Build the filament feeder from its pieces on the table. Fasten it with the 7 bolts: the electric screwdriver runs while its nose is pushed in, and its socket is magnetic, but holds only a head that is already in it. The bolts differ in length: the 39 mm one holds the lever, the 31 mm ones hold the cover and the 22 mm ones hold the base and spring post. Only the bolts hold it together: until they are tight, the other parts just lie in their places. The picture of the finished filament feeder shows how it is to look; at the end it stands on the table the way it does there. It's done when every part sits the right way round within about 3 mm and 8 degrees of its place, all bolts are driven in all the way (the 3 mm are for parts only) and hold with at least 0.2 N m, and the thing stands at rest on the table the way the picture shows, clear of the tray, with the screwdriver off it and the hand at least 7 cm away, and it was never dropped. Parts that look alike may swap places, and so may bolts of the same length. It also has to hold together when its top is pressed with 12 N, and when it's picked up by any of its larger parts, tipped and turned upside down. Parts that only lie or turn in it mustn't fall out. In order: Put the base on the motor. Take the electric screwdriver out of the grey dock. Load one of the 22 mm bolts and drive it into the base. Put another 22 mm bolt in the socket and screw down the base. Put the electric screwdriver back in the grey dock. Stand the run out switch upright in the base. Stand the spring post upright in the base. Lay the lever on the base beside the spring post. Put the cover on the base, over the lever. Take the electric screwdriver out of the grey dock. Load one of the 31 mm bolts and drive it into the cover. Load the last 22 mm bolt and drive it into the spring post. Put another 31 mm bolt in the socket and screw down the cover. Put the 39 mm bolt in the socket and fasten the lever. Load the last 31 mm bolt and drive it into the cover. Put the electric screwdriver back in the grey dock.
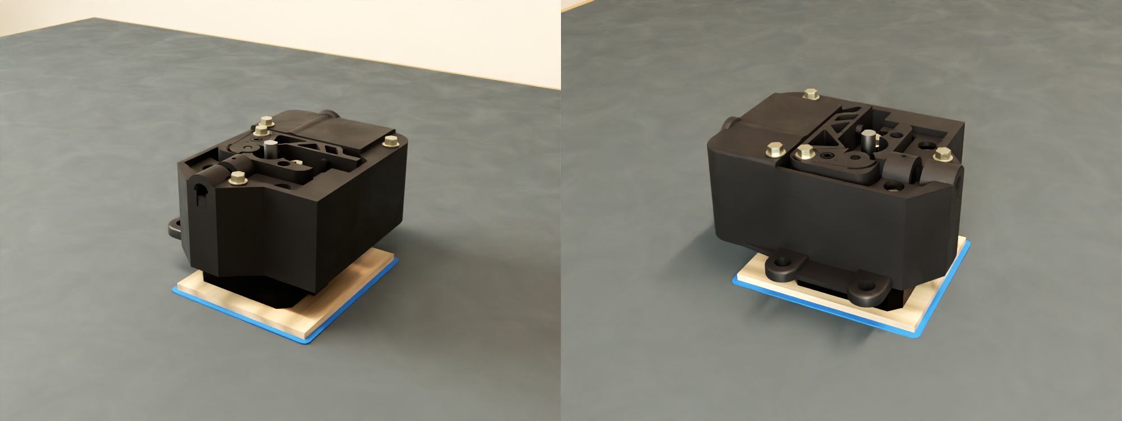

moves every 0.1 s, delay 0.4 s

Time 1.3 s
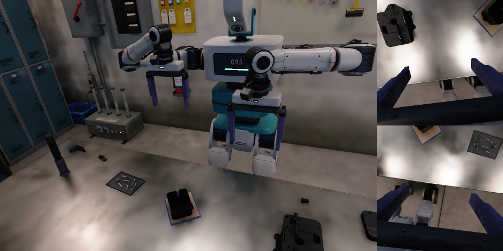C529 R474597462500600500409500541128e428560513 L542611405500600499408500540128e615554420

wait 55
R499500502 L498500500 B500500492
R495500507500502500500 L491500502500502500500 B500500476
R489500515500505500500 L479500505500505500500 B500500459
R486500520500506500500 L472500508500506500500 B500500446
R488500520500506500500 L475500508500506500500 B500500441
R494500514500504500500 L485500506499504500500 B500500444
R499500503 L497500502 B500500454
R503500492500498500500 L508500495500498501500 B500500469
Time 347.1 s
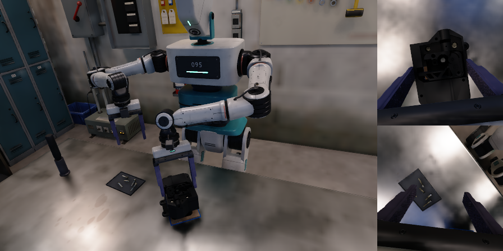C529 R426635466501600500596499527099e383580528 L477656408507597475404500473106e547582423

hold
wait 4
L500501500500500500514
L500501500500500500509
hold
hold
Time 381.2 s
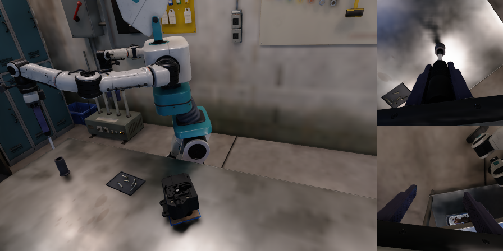C529 R370635596500600499574500432099e401581664 L335616471499600499447500585033e405564451

R496500486500497500500 L513499483500497499500 B500500552
R497500487500497501500 L513499485500496499500 B500500558
R498500487500496501500 L513499486500496500500 B500500564
R499499489500497500500 L512499488500497500500 B500500569
R500499490500498500500 L511499490500498500500 B500500573
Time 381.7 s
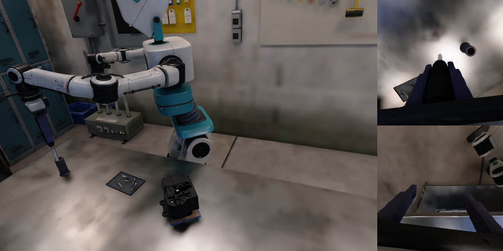C529 R364635574501600499585499448099e385582649 L353616445499600500432500573033e423565436

R500500491500498500500 L510499493500498499500 B500500576
R500500493499498500500 L508498495 B500500579
R501500496 L506498497500499500500 B500500579
R501500498 L504498499 B500500579
L501499500 B500500577
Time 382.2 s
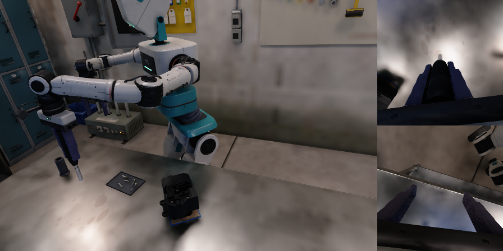C529 R363635537501600500597499477099e362582616 L394616411500600499412500547033e462565423

R500500501500500501500 L498499501 B500500575
R499500503 L495499502 B500500571
R498500505500501500500 L493499502499501500500 B500500566
R496500507500502500500 L490498502499502500500 B500500561
R495500508500502500500 L488498502500502500500 B500500555
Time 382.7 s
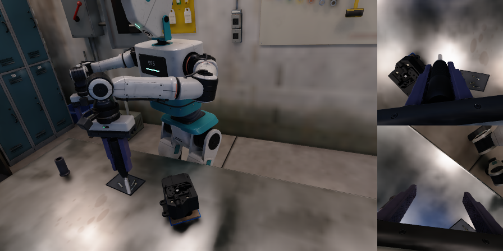C529 R374635502501600500600499509099e349582576 L443616393500600500402500517033e505565424

R494500509500503500500 L486499502500502500500 B500500547
R493500510500503500500 L483499502500503500500 B500500539
R492500511499503500500 L481499501500504499500 B500500531
R492500512499504500500 L479498501500504499500 B500500522
R491500512500504500500 L478498501500504500500 B500500513
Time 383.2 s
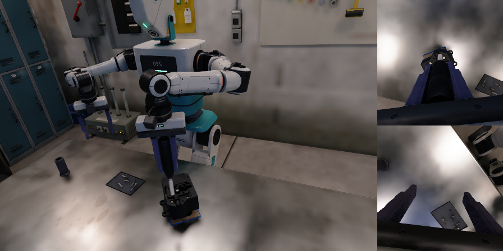C529 R386635482500600500595500530099e346582546 L477615389500600499400500496033e532565434

R490500513501504499500 L477499501499504500500
R491500512500503499500 L479499501499503500500
R494500509500503500500 L484499501500502500500
R497500505 L492498500500502501500
R499500503 L497499500
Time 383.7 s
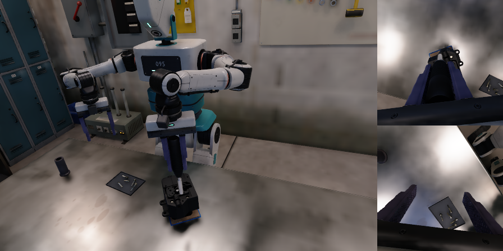C529 R388635480500600499595500532099e344582540 L480615389500600500400500494033e534564439

hold
hold
hold
hold
hold
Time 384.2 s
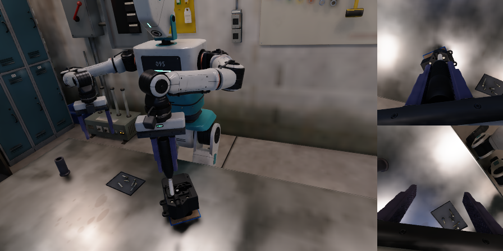C529 R385635484501600500596500528099e342582545 L474616389500600499400500498033e528564439

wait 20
R500499500500499500500
R502497498500497500500
R505494495499494500500
R509492489498490499500
R515495482498487499500
R523505473498484499500
